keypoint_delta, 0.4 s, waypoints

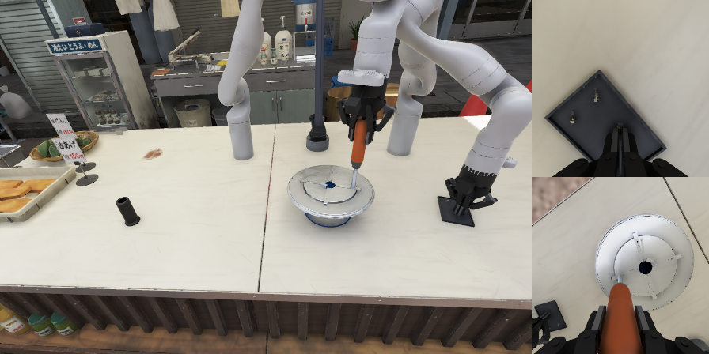R 215 298 584, -1 100 1, -78 -1 62, 32. L 530 546 558, 0 100 0, 47 0 -88, 2. Camera 574, -4 58 82, 100 8 0

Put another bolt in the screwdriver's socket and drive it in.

R500506500491501506507501494 L500503500497500505501500497
